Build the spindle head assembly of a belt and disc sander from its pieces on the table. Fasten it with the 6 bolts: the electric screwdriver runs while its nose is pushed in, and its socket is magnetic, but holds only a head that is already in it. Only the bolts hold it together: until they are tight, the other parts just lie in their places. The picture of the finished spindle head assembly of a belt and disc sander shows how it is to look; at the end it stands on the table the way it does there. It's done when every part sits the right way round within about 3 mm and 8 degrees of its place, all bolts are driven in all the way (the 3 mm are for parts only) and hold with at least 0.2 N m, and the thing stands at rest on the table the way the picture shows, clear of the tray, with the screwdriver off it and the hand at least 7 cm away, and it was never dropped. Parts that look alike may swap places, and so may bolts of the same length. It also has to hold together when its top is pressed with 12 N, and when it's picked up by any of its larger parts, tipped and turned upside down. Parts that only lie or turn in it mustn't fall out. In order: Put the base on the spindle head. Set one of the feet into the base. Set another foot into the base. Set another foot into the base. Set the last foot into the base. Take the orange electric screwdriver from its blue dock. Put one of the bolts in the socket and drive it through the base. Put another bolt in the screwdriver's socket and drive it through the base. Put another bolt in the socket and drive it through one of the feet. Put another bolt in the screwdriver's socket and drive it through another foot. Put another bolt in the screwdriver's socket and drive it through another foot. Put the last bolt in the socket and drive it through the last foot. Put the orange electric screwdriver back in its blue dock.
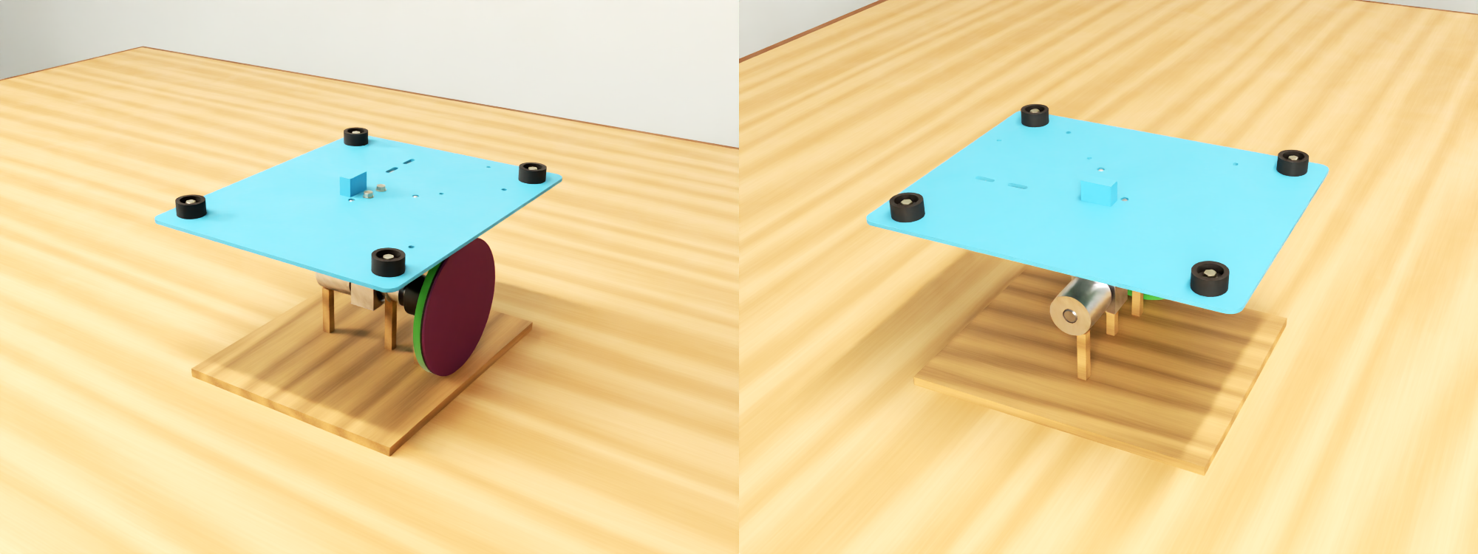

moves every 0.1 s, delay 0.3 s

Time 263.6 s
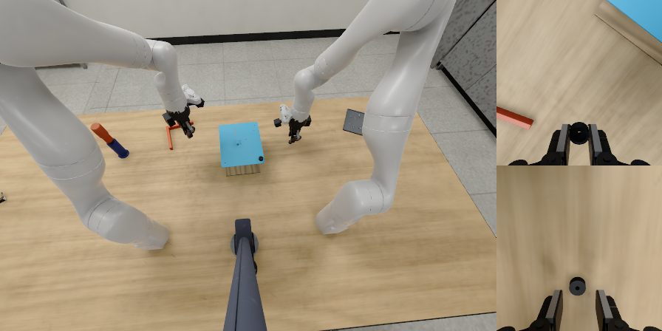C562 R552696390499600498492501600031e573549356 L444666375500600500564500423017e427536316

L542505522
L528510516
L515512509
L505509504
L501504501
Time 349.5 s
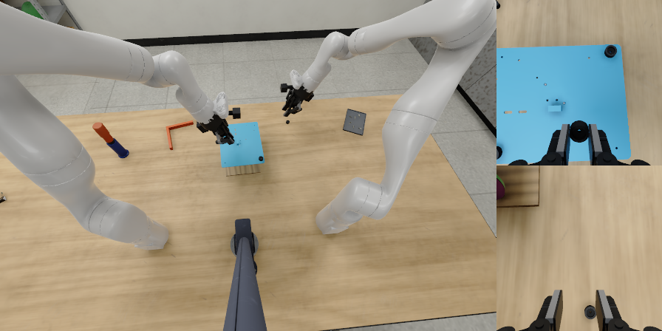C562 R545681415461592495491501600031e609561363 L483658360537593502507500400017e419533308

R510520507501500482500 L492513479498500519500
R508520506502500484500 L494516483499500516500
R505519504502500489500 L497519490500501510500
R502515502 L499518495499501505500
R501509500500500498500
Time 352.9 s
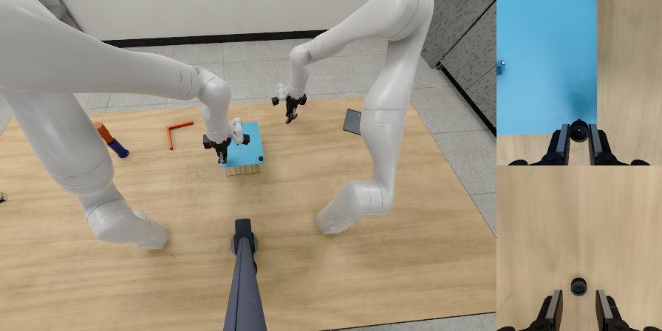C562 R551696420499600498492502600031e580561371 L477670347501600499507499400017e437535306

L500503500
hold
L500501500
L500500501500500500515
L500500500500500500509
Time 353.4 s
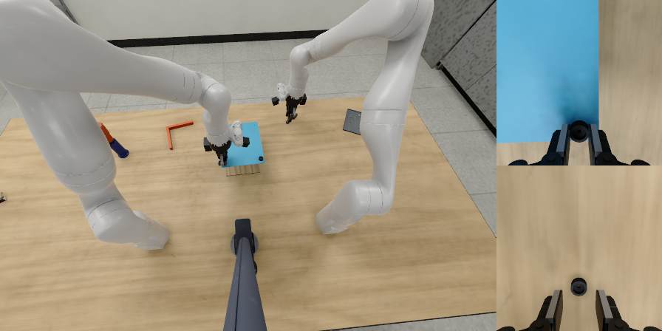C562 R551696420499600498492502600031e580561371 L477673347501600499507499400017e439536308

L500500500
hold
hold
hold
hold
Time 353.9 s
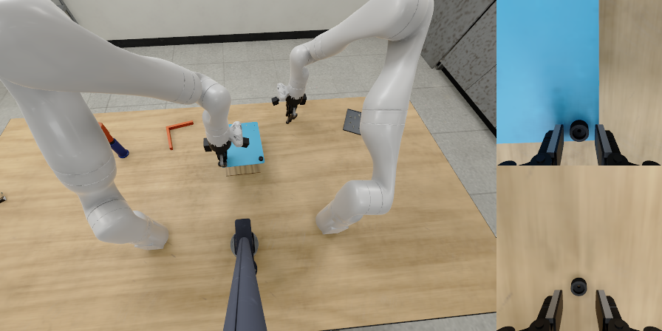C562 R551696420499600498492502600031e580561371 L477674347501600499507499400025e439536308

hold
hold
hold
hold
Le489500512
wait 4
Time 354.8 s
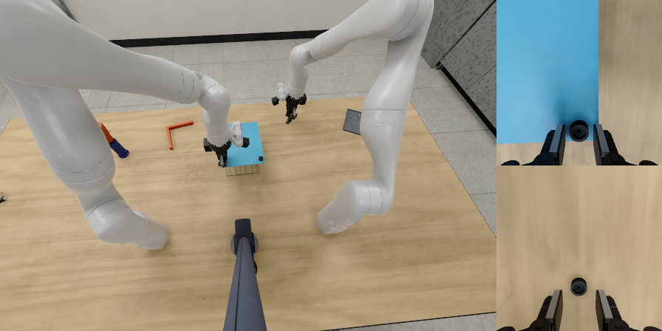C562 R551696420499600498492502600031e580561371 L477674347501600500507499400026e438536310

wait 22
R500502500
R500506500
R501510499
R501511499
R500510499
R500508499
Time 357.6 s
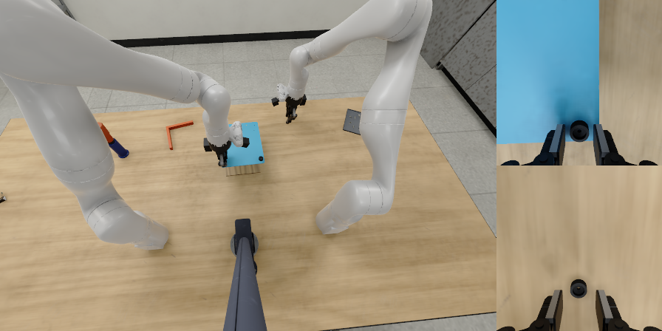C562 R551697420499600498492502600031e580562371 L477674347501600499507499400026e436536311

R500505500
R500503501
R500503500
hold
R500500500500500500479
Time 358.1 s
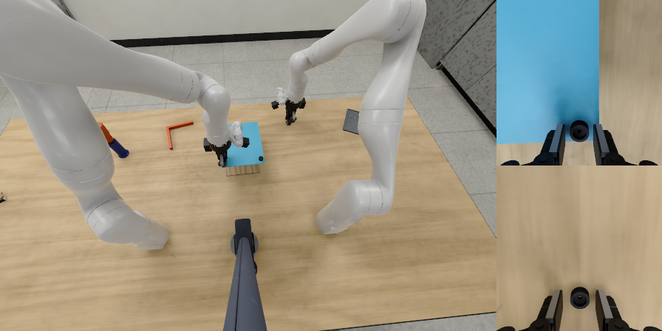C562 R552701419499600498492502600031e579564373 L477674347501600499507499400026e436536311

hold
hold
hold
hold
hold
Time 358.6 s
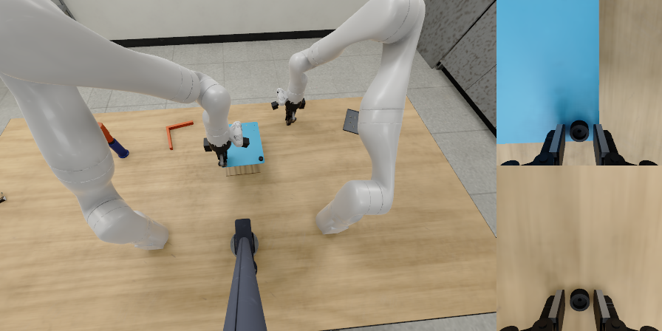C562 R552702419499600498492502600018e579565374 L477674347501600499507499400026e436536311

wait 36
R500497500 L500497500
R499490500 L499490501
R496478499 L493482504500499500532
R490466496 L478479507500498500500
R483459490 L464479510500496500500
R473460484 L454481510500495500500
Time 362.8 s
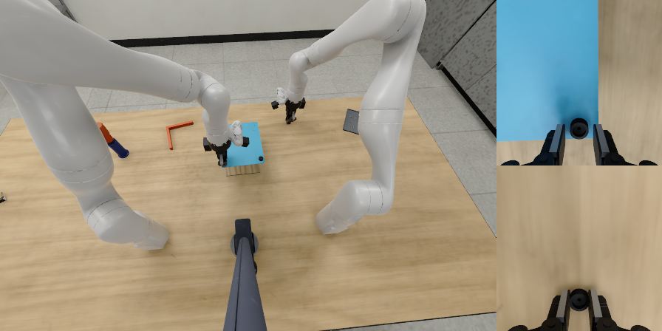C562 R551700419499600498492502600017e579564373 L477672347501600499507499400026e435535310

R467465479 L449484510500495500500
R466470477 L447486510500495501500
R465473477 L447487510500495501500
R462476475 L447487512500495500500
R460477474 L446488512499494500500
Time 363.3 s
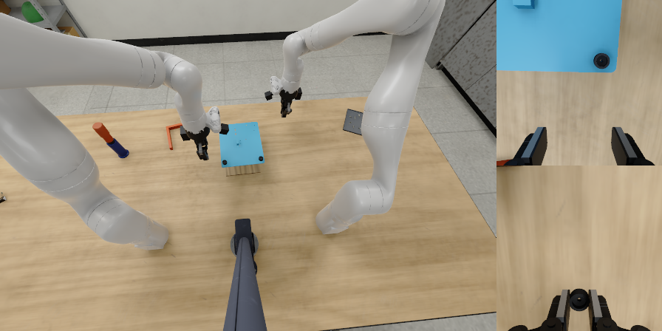C562 R541681413499600499492501600017e575553362 L458662352501600500513500401058e423531301

R459477474 L446489512499494501500
R459481475 L446490511500495501500
R463489479 L447490512500495501500
R472499484 L447490511500494501500
R485508491 L446490512500494501500
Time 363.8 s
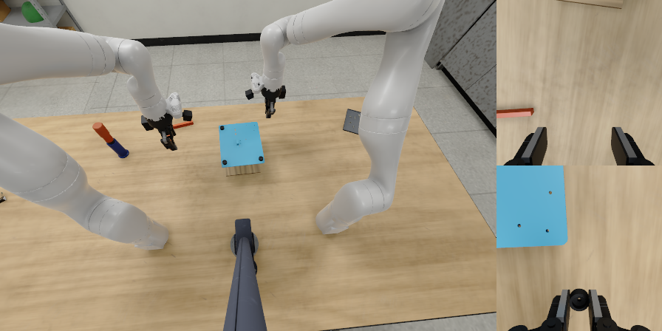C562 R521668400499600499492501600017e566547352 L430655358501600500523499403058e415530294

R494511495 L445491512500495500500
R500508498 L446492511500495500500
L446493509499495501500
L445492510499495501500
L445494512500494500500
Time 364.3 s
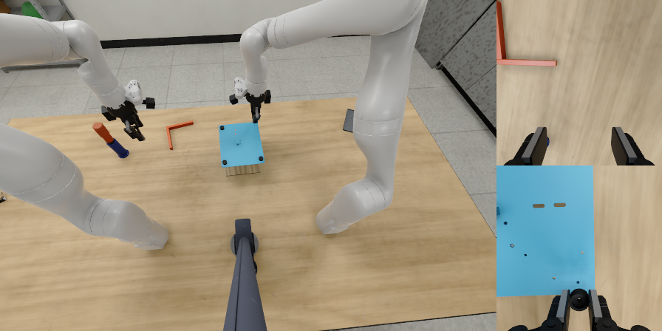C562 R508668393499600498492502600017e559547351 L401649364501600500532500405058e412530296

L445496515500494500500
R500500500 L447499515500495501500e488509533
L452502512500495501500
L463506508500496500500
L479511504500498500500
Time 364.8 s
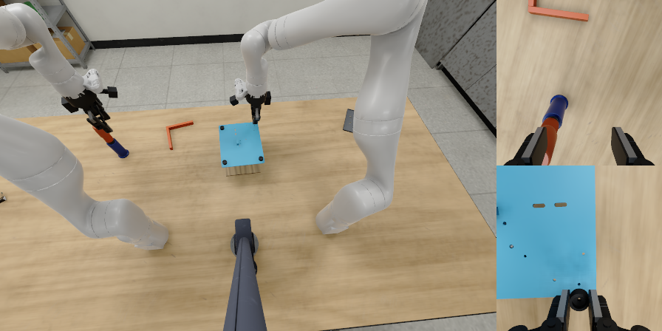C562 R508668393499600498492502600017e560547350 L372646371501600500541499409058e407532308

L491511502
L498507501
hold
hold
hold
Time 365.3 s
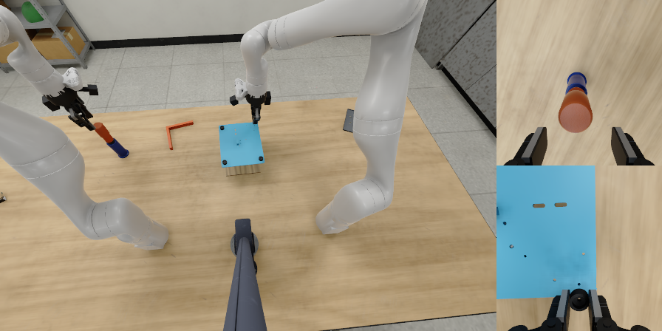C562 R508668393499600498492502600017e560547350 L356649375501600499546499411058e402536319

hold
hold
hold
hold
hold
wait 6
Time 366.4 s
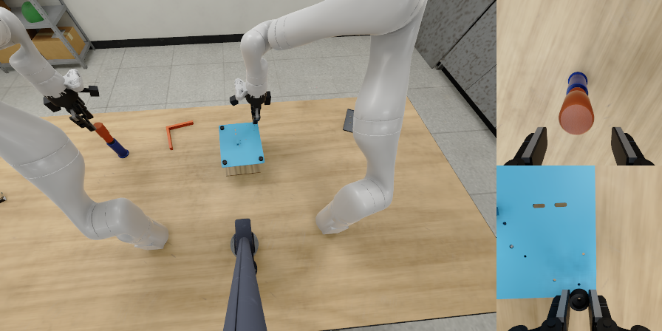C562 R508668393499600498492502600017e560547350 L356650375501600500546499411058e402536319

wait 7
R500502500
R500506500
R500510500
R500510500
R500509500
R500507500
R500505499
R500502500
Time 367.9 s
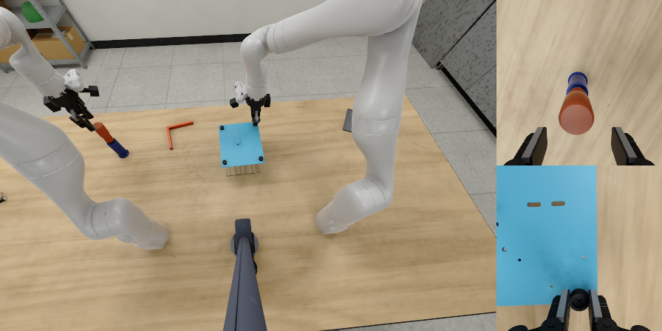C562 R508672393499600498492502600017e559548352 L356650375501600500546499411058e402536319

R500502500
hold
R500500500500500500514
R500499500500500500509
hold
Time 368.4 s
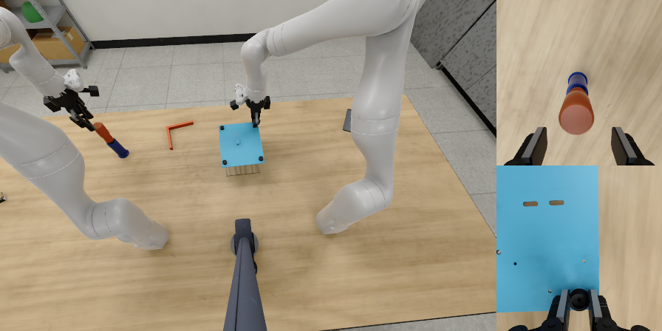C562 R508674393499600498492502600017e558549353 L356650375501600500546499411058e402536319

hold
hold
hold
hold
hold
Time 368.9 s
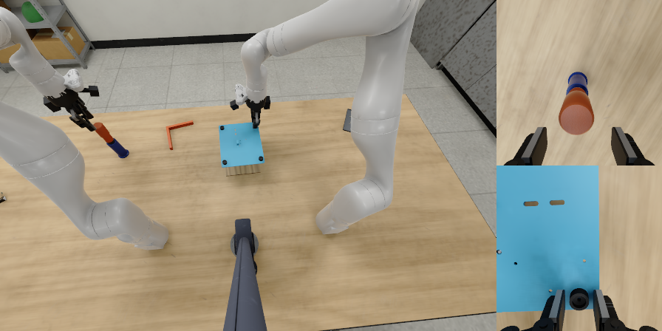C562 R508674393499600498492502600026e558549353 L356650375501600500546499411058e402536319

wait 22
L501504502
L502510503
L503515503
L503516503
L502517502
L501520501
L500520500
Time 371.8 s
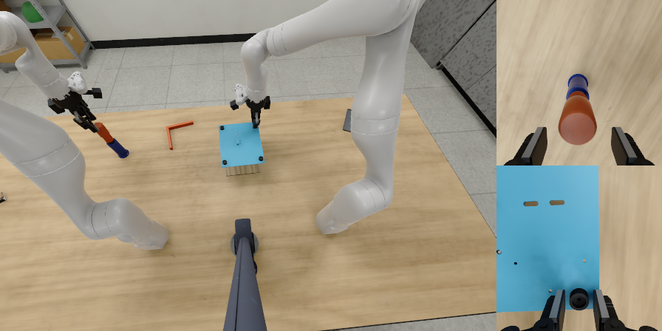C562 R508674393499600498492502600026e558549353 L357654376501600499546499411058e401537321

L499518500
L499514499
L500510500
L501505500
L500503500500500500460
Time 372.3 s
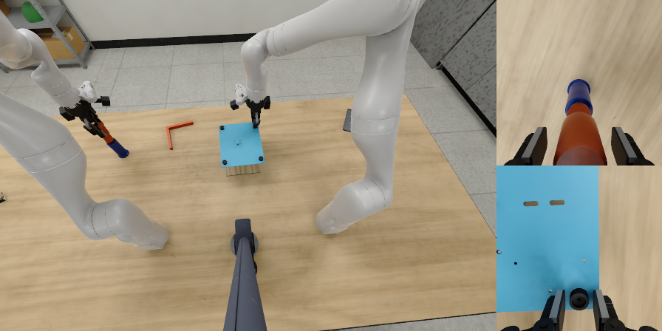C562 R508674393499600498492502600026e558549353 L357664376501600499546499411058e400539326

L500500500501500500460
L500500500500500500460
L500500500500500500490
L500500500500500500490
L500500500500500500490
